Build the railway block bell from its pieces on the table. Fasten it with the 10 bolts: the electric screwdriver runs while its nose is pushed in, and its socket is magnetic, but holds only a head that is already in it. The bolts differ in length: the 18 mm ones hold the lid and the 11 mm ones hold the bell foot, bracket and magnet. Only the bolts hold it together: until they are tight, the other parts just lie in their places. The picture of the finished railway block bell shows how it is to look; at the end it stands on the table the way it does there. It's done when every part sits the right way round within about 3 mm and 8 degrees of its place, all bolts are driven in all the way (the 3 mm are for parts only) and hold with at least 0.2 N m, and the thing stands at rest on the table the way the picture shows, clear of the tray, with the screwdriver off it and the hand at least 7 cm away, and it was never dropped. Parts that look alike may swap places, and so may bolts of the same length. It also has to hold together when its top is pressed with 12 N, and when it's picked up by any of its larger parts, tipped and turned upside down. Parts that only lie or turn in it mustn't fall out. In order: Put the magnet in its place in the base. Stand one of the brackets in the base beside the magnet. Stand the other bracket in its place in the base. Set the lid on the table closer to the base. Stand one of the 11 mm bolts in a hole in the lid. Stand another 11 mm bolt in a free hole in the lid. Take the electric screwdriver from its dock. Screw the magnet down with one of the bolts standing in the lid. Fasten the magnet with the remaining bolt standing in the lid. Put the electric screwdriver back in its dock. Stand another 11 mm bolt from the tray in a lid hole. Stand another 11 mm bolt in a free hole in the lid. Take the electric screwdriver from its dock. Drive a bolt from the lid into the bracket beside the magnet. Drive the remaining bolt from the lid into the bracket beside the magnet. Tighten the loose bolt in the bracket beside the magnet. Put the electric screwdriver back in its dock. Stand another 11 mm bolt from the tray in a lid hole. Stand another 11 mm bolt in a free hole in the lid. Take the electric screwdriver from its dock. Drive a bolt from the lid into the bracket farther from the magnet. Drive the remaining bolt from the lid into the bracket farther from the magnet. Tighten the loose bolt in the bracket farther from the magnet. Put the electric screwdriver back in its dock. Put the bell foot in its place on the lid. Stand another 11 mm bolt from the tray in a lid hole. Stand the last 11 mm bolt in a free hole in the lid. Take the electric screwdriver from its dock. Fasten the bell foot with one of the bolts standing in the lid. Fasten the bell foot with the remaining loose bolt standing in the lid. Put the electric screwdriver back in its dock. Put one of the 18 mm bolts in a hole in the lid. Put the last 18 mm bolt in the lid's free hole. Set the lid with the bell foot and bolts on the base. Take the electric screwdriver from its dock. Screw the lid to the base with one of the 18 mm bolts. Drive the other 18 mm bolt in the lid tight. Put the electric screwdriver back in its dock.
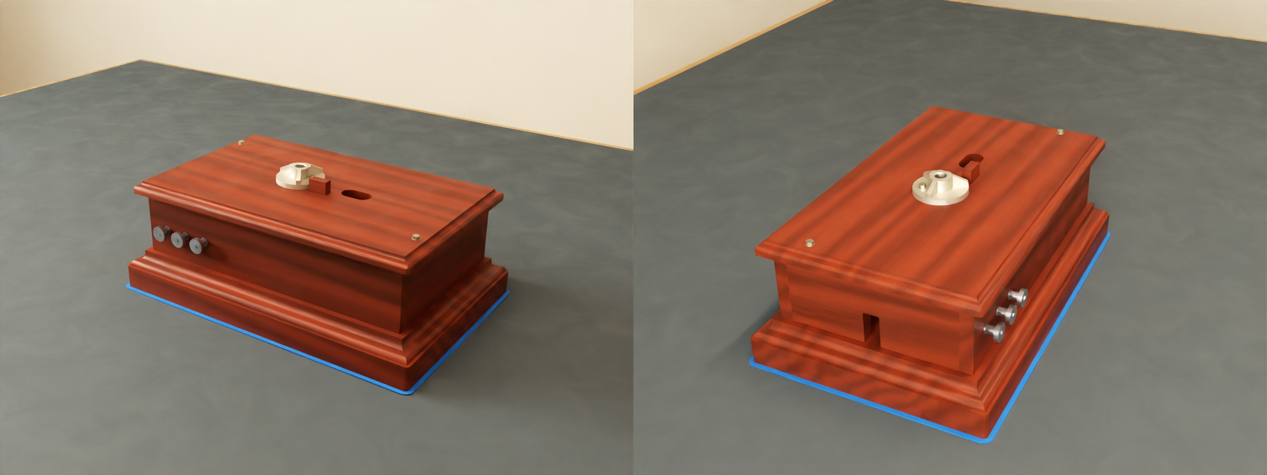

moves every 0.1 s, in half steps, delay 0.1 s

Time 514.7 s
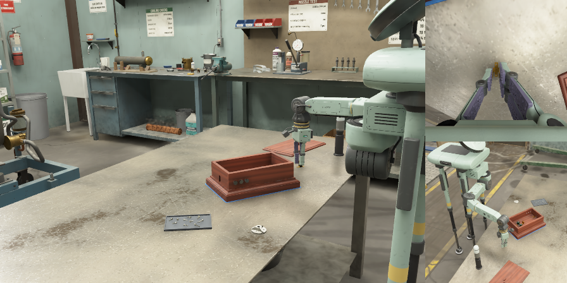C516 R595644671500600500481500598014e651578600

hold
hold
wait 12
R500496500
R500488500
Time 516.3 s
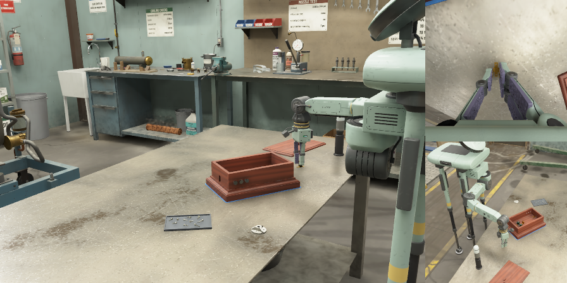C516 R595644671500600500481500598013e651578600

R500474500
R500458500
R500438500
R500424500
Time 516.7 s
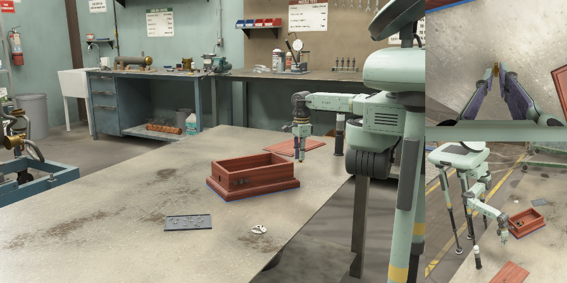C516 R595637671500600500481500598013e651575600

R497418497
R492420493
R478430485500498500500
R461446472500496500500
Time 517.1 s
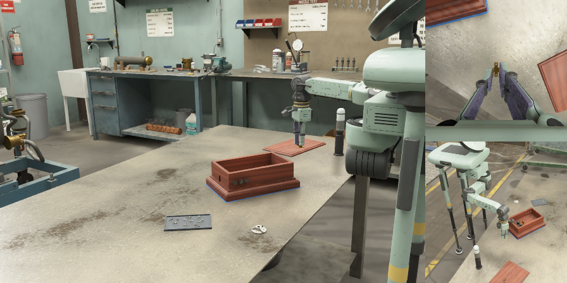C516 R593618669500600500481500598013e648566598

R440466455500494500500
R424482443498492499500
R419492439498492499500
R418496436500494500500
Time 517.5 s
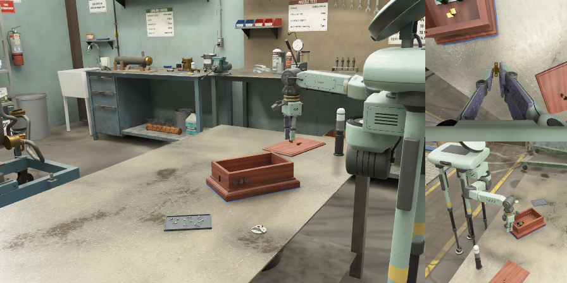C516 R580613659501600500476500597013e646562598

R416498435499496502500
R414498435499494502500
R416500435500494500500
R418500434498494499500e462500515
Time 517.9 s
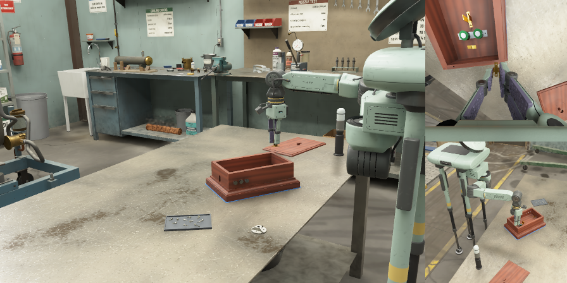C516 R562613645500600500472500596013e640560599

R420500435497494501500e460516521
R418502434499494502500
R416502435500494500500
R415502437500494500500
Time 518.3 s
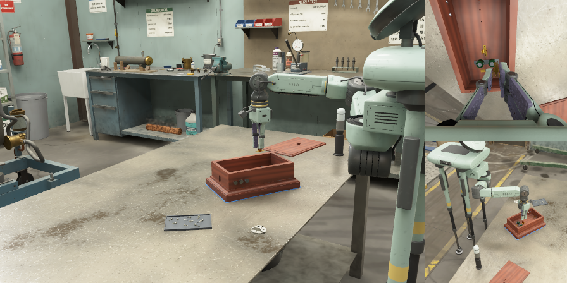C516 R544613631500600500468500595013e631561603

R421508439500494500500
R425512443499494502500
R436522450499494502500
R451534462
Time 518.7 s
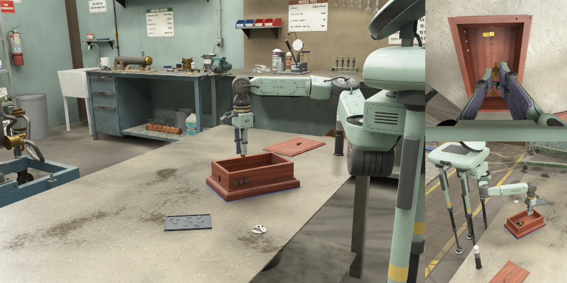C516 R527615618500600500464500593013e618560604

R472546478500498500500
R488554491500498500500
R496554499
R500550500
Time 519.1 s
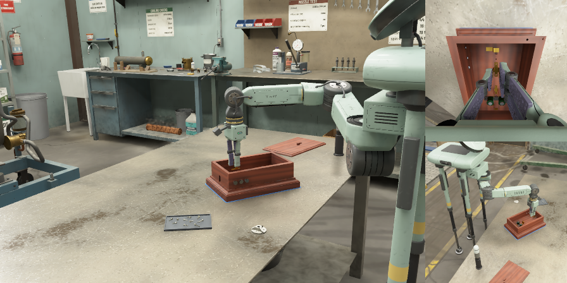C516 R522625614501600500462500592013e611564606

R501540498
R503530499
R502516501
R501508503
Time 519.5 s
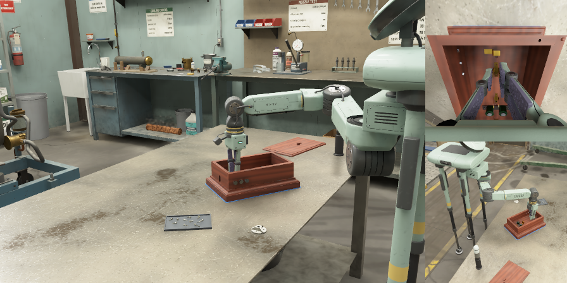C516 R522633614501600500462500592013e612568607

hold
R500500500
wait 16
R500502500
R500504500502500501500
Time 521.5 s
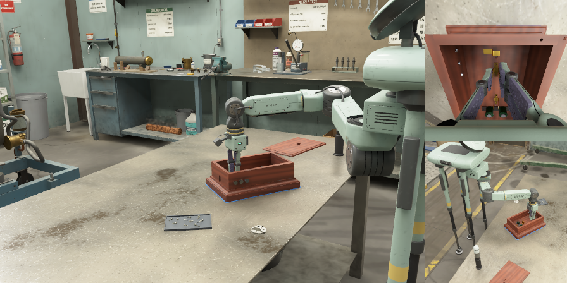C516 R522634614500600500462500592013e612568607

R500504500
R500502500
hold
R500502500500500500515
R500500500500500500510
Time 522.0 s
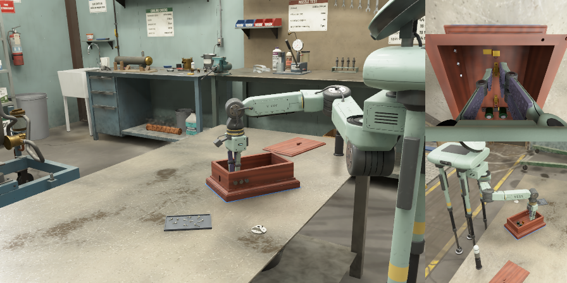C516 R522634614500600501462499592013e612568607

hold
hold
hold
hold
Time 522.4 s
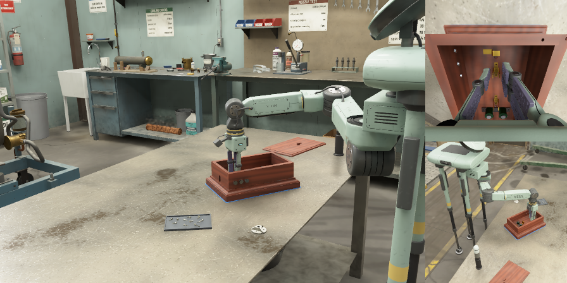C516 R522634614500600501462499592023e612568607

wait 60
R500492500
R500482500
R500464500
R500446500
R500438500
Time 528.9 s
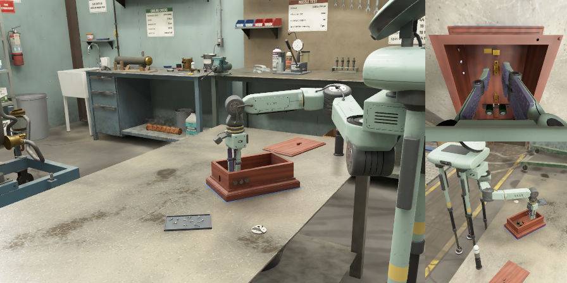C516 R522630614500600501462499592023e612566607

R500442500
R500454500
R500470500
R500486500
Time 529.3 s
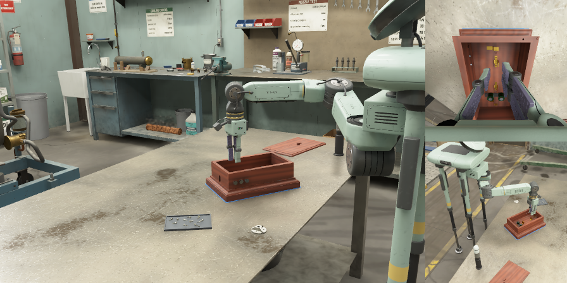C516 R522618614500600501462499592023e612561605

hold
hold
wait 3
B500499500
B502495500
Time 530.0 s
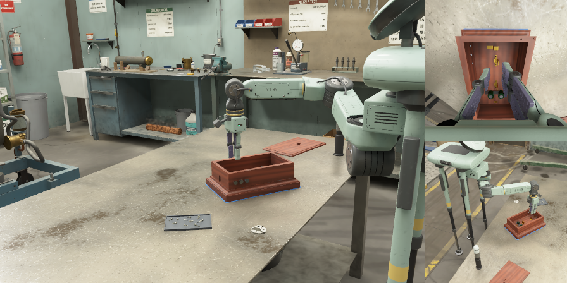C516 R522616614500600501462499592023e612560605

B504489500
B507482500
B508477500
B510472500
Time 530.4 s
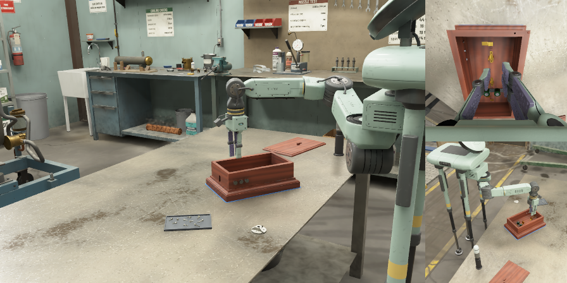C516 R523616619500600501462499592023e613560609

B511468500
B513465500
B514462500
B515460500
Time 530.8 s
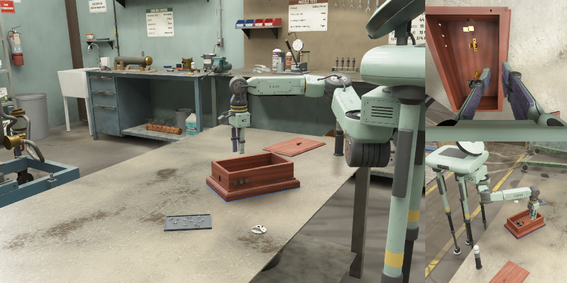C516 R527616634500600501462499592023e617560623

B515459500
B515458500
B514459501
B514460501
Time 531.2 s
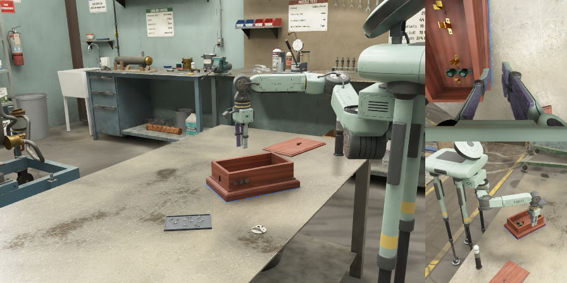C516 R532616653500600501462499592023e621560642

B514462500
B513466500
B511469500
B509474500
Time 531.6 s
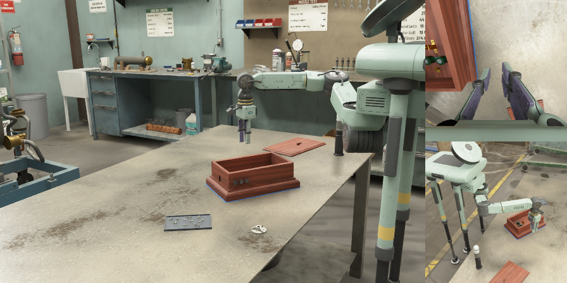C516 R536616669500600501462499592023e625560658

B507480500
B506485500
B504490500
hold
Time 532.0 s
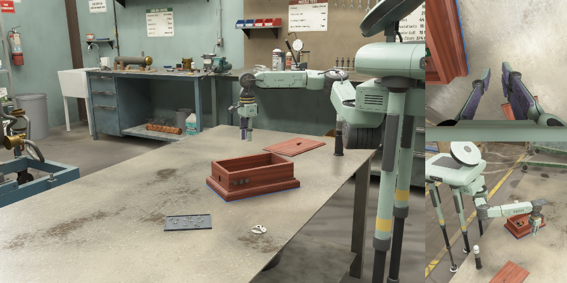C516 R538616678500600501462499592023e628560668

hold
hold
hold
hold
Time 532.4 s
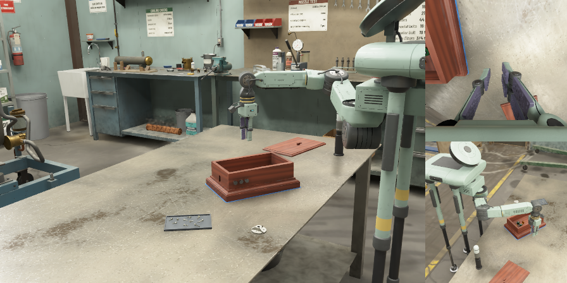C516 R538616678500600501462499592023e628560669

hold
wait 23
R503500503500502500500
R509504510500512500500
R520508521500524500500
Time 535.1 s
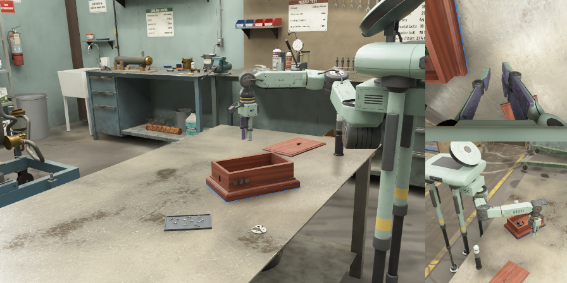C516 R538616678500600501462499593023e628560669

R538512536500542500500
R553516552500562500500e545508500
R564518563499574502500e554526504
R571522570499582502500
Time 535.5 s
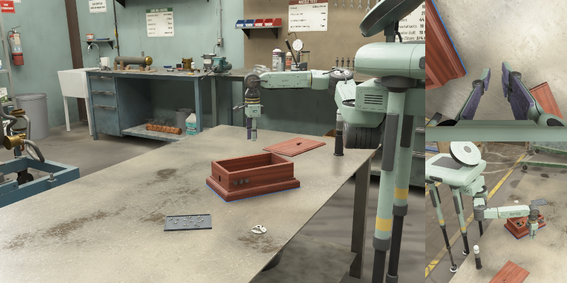C516 R546619686501600501493499600023e635561669

R576522574500586500500
R578522575500590500503
R577524573500588500503
R574524574500586500497
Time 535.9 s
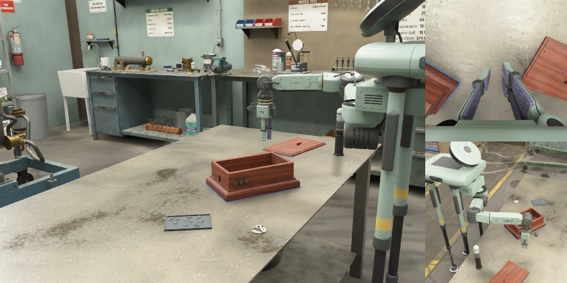C516 R562624701500600500554500584024e646563668

R574522576500586500500
R574522576503586499500
R576524574501588498500
R576524574500588500500
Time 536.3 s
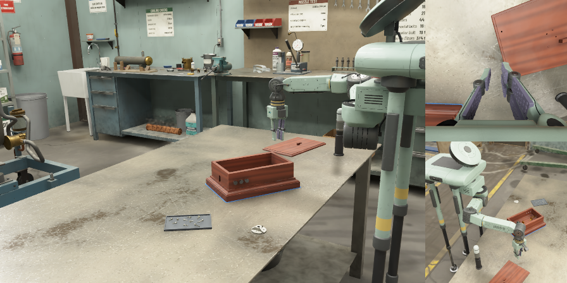C516 R578629718500600500594500534021e653564667

R576524574502588501500
R574524574502586501500
R571522570500584500500
R565522566501578498500
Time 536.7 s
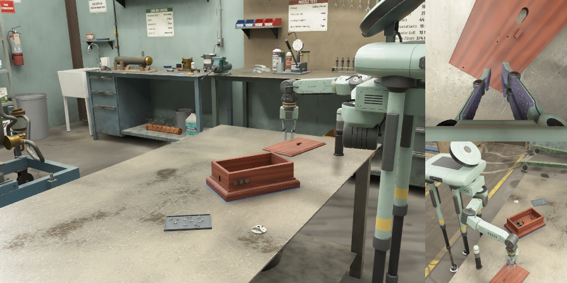C516 R597635736499600500593501463021e655568667

R553520552501562498500
R535518537501542498500
R522514521503526499500
R507510509502510501500
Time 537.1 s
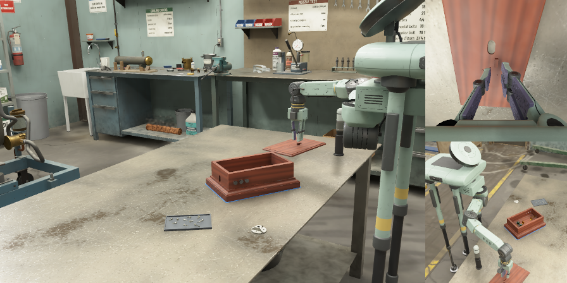C516 R606638746500600499571499429021e653571669

R503506503
R500504500
hold
R500500500
